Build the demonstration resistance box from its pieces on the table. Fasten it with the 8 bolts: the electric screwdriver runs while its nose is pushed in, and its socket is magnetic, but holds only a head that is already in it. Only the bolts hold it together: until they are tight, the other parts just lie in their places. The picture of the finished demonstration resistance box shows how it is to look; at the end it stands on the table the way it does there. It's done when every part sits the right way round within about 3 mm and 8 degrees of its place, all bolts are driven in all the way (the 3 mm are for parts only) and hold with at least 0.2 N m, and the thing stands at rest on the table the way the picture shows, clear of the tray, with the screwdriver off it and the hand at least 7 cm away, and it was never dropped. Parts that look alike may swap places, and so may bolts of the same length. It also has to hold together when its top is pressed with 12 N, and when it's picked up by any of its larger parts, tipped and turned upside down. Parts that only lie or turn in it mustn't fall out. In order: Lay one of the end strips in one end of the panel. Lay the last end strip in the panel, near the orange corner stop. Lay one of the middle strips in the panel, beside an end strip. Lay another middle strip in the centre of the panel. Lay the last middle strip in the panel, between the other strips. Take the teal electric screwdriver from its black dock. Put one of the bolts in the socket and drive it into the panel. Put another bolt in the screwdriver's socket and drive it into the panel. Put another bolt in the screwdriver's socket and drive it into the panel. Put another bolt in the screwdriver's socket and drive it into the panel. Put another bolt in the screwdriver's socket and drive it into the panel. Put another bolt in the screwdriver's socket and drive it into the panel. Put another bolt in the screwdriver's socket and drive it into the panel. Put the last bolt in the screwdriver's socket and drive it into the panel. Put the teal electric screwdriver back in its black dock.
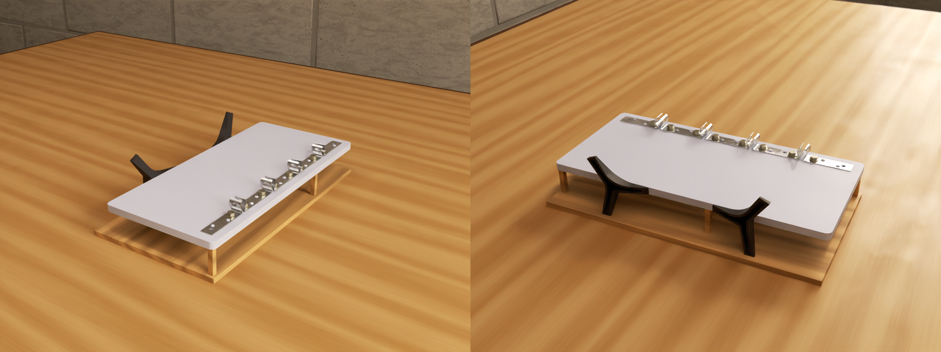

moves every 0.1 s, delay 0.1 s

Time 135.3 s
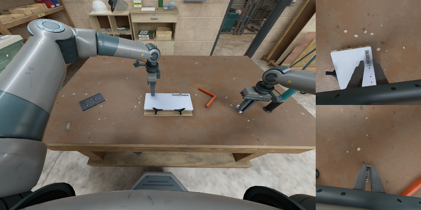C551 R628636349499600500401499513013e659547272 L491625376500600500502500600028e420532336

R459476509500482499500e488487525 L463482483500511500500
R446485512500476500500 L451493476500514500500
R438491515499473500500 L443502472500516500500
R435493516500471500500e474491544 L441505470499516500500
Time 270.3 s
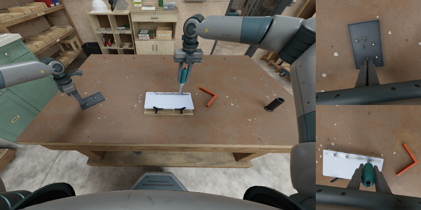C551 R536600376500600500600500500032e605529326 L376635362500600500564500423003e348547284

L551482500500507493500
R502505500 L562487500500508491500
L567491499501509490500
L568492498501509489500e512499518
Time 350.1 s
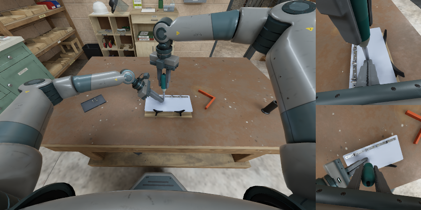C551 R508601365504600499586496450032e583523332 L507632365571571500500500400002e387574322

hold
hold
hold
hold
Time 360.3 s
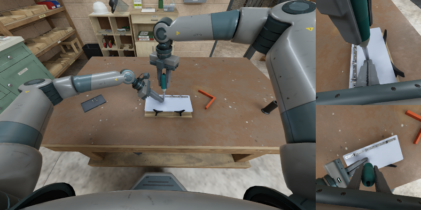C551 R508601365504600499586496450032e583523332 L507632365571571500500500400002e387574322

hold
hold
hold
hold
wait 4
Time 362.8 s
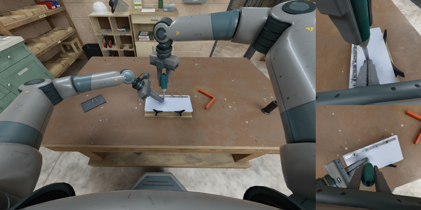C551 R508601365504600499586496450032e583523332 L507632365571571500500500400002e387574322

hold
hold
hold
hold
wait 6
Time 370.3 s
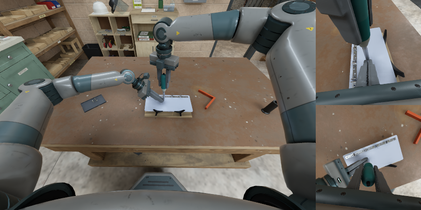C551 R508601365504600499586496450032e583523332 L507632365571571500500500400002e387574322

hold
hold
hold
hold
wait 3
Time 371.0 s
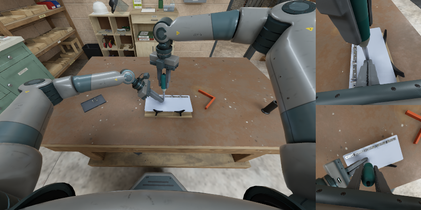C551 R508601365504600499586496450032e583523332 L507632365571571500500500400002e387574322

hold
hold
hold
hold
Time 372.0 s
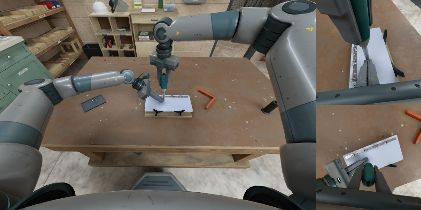C551 R508601365504600499586496450032e583523332 L507632365571571500500500400002e387574322

hold
L501503498500500500514
L501503498500500500508
hold
hold
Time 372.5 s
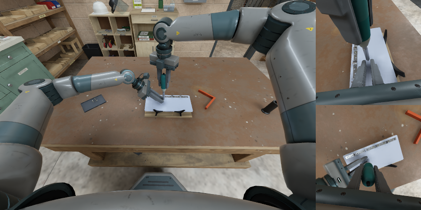C551 R508601365503600500586497450032e584524332 L507632364571570500500500400010e387575322

L501503499500500501500
hold
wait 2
R500498499 L500502499500500501503
R500494499 L498498499
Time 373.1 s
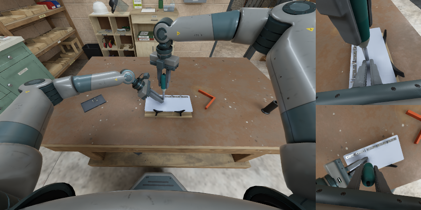C551 R508601365503600500586497450032e584524332 L507632365571571500500500400012e387575322

R501489500 L493492499
R503481505500500501500 L483483499
R507477513 L472475501500499502500
R512482524500500503500 L458479502498497506500
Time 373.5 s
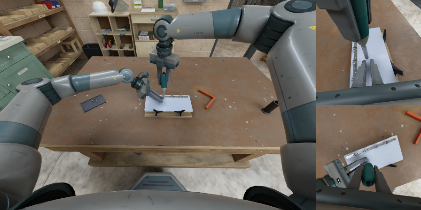C551 R508597366503600500586497450032e584522331 L504629364570571500500500400013e383572320

R515494530501500503500 L448488504496496510500
R514510526501500503500 L440498506495495512500e478479488
R509519517 L437503507495494513500
R504519507 L435505507495493514500
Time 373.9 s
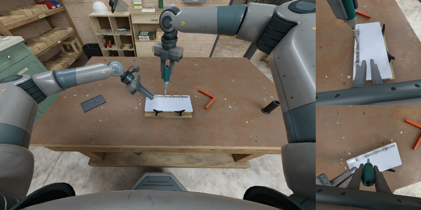C551 R512596375499600500587500450032e586525332 L486625366562578500505496400013e374564315

R501514501 L434505506495493515500
R501506499 L434507506495493515500
L435508506496493514500
L436508506496492514500e487487489
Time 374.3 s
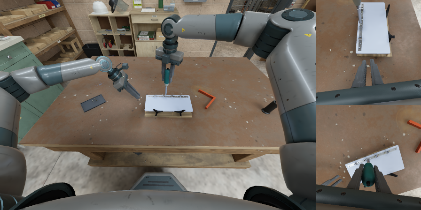C551 R513601376499600500587501450032e587527332 L463627368548588500515492401013e368559310

R501499499 L436507506497492515500
L434506505497492515500
L433506505497492515500
L432506506498492514500
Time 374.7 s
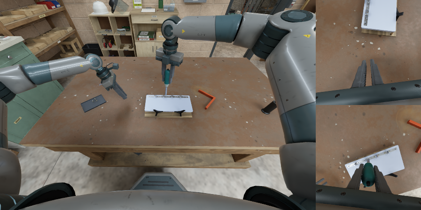C551 R513602376499600500587501450032e587528332 L440630370533594500526491404013e363556305

L431505508498492515500
L432506507498492515500e494492493
L435506506499492514500
L439507505499492513500
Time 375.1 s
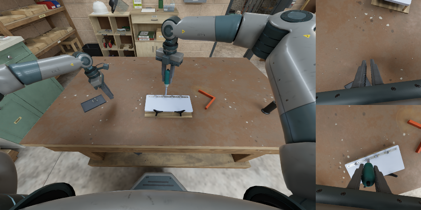C551 R513603376499600500587501450032e587528332 L416634373517599500536494407013e359554301

L444509505500493513500
L451510505500493511500
L461511504500495509500
L475513502500496506500
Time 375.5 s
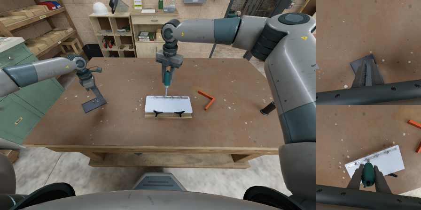C551 R513604376499600500587501450032e587529332 L397639375504600500545498411013e358556299

L489513500
L498509500
hold
L501500499
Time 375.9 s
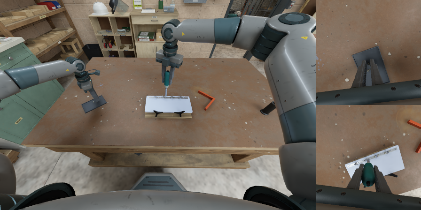C551 R513604376499600500587501450032e587529332 L392643376500600500547500412013e358557300

hold
hold
hold
hold
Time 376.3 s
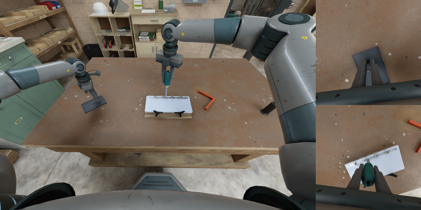C551 R513604376499600500587501450032e587529332 L392643375500600500547500412013e358557300

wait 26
R501501498 L501500499
R500504498 L501501499500499500500
R500506499 L500504499500498500500
R500505499 L500506500
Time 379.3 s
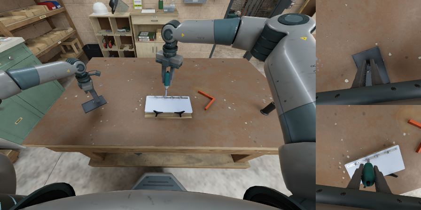C551 R513606376499600500587501450032e587530333 L392644375500600500548500412013e358558300

L499507499
L500505499
R501501499
hold
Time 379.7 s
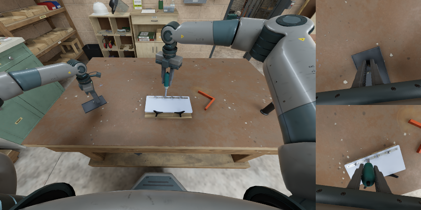C551 R513606376499600500587501450032e587530333 L392646376500600500549500413013e359559300

L501499499
hold
hold
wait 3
L501499499500499500487
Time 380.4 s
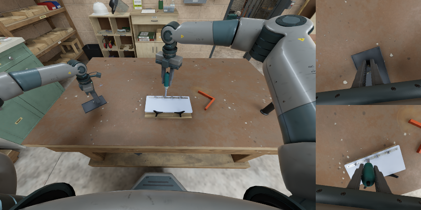C551 R513606377499600500587501450032e587530333 L392646375500600500549500413013e359559300

R502502498
R502505498
R502507497 L500495500
R501508497 L500492500500501501500
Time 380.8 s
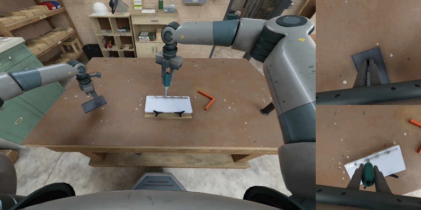C551 R513607377499600501587501450032e587531333 L392646376500600500549500413008e359559300

R501508497 L502488499501508501500
R501508498 L506489497500516500500
L509492495500526500500
L512496494500533500500
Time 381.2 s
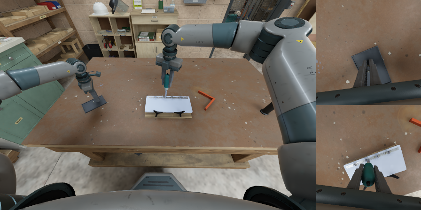C551 R513608376499600500587501450032e587531333 L393643375500600500535500406008e358557300

L511501494500532500500
L510505495500527500500
L507508497500517500500
L504509498
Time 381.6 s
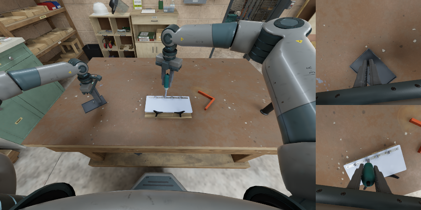C551 R513608376499600500587501450032e587531333 L396645374500600501501501400008e358558300

L502506499
L501503499500501500515
L501500499500500500505
hold
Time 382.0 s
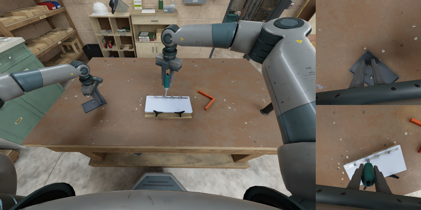C551 R513608376499600500587501450032e587532333 L397646374500600500499500400018e359559300

L499499499
L497499499
L493499499
L490499498
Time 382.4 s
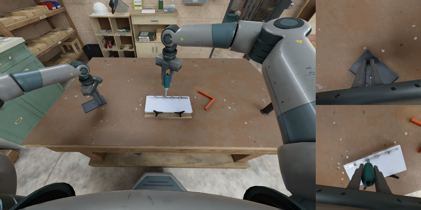C551 R513609376499600500587501450032e587532333 L396646373500600500500500400013e358559300

L488499498
L488499499500498500500
L491498499500494500500
L495498498500490500500
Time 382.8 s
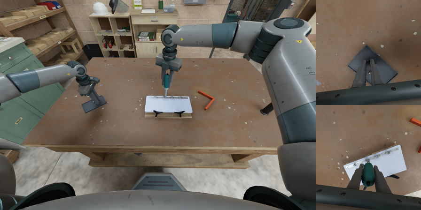C551 R513609376499600500587501450032e587532333 L391646373500600500504500400013e357559298

L498498497500486500500e500497501
L500498497500484500500
L501498497500484500500
L501498497500487500500
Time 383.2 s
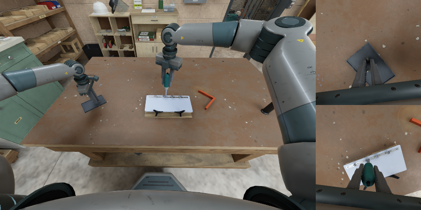C551 R513607376499600500587501450032e587531333 L391645372500600500520500402013e356557297

L501499498500491500500
L500499499500494501500
L501499500
L501499500
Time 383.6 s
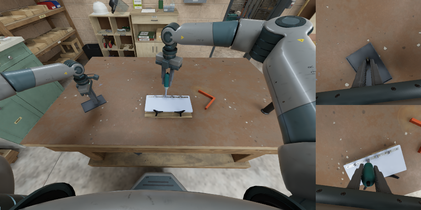C551 R513607376499600500587501450032e587531333 L391645372499600500529500404013e356557297

hold
hold
hold
hold
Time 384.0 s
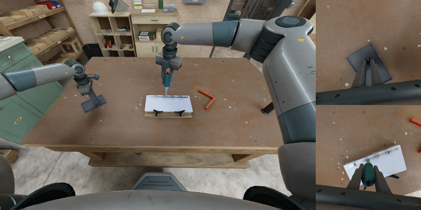C551 R513607376499600500587501450032e587531333 L391645372499600500529500404013e356557298

hold
hold
hold
hold
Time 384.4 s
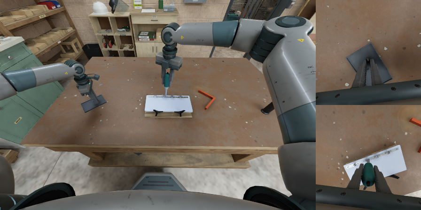C551 R513607376499600500587501450032e587531333 L391645372499600500529500404013e356557298

hold
hold
hold
hold
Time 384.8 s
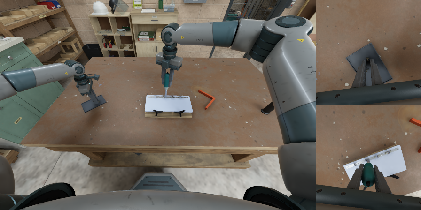C551 R513607376499600500587501450032e587531333 L391645372499600500529500404013e356557298

hold
hold
hold
hold
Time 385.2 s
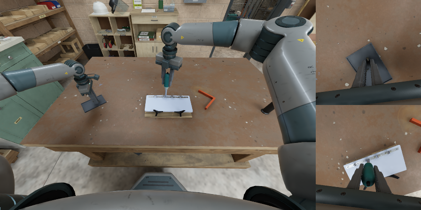C551 R513607376499600500587501450032e587531333 L391645372499600500529500404013e356557298

hold
hold
hold
hold
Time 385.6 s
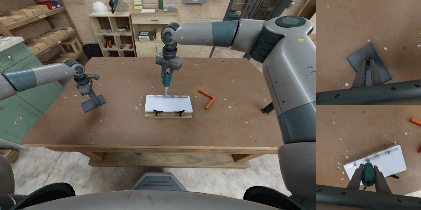C551 R513607376499600500587501450032e587531333 L391645372499600500529500404013e356557298

L501499499500500500494
R501502499
R501503499
R501504499
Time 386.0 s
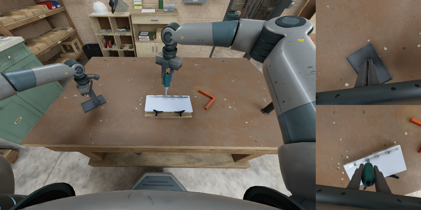C551 R513607376499600500587501450032e587531333 L391645372499600500529500404004e356557298

R501504499 L502498499
R501504499 L503498500
hold
hold
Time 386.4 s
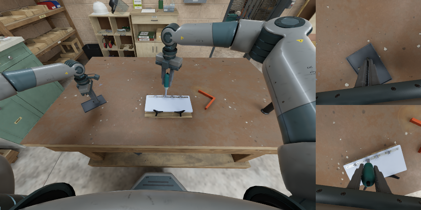C551 R513607376499600500587501450032e587531333 L391645372499600500529500404004e357557298

hold
L501499499500500500495
hold
hold
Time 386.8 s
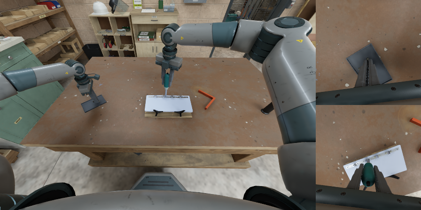C551 R513608376499600500587500451032e587531333 L392645372499600500529500404003e357557298

hold
hold
hold
hold
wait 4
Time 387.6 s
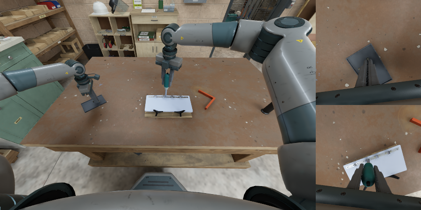C551 R513608376499600500587501450032e587531333 L392645372499600500529500404003e357557298

hold
hold
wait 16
L501497500
L501493500
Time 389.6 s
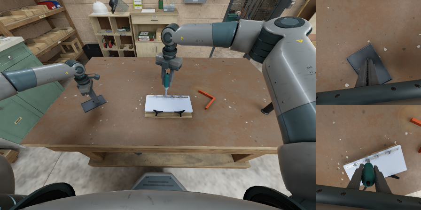C551 R513608376499600500587501450032e587531333 L392645372499600500529500404003e357557298

L504488500501500499500
L514482498500500497500
L526479497500502495500
L543481496500503492500
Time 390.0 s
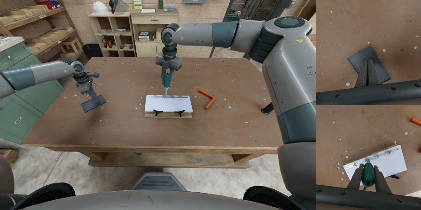C551 R513608376500600500587500450032e587531333 L395640372502600500528500404003e356555298

L556485495500505489500
L563489494500505486500
L566491494500505485500e509504511
L567491494501505485500
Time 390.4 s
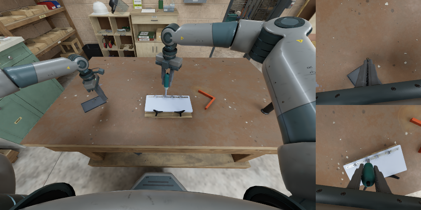C551 R513607376499600500587501450032e587531333 L415635371516599500522496403003e358555300

L568489494501505486500
L568487493501505486500
L569486493501505486500
L568487494502505485500
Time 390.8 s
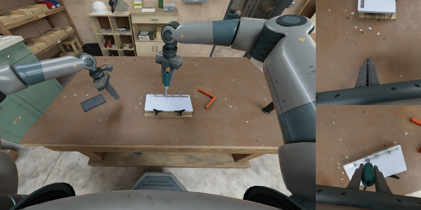C551 R513606376499600500587501450032e587530333 L438630369532595500516495401003e362556305

L568488494502505485500e516509515
L567489495502505485500
L568489494502505485500
L567490492503504486500
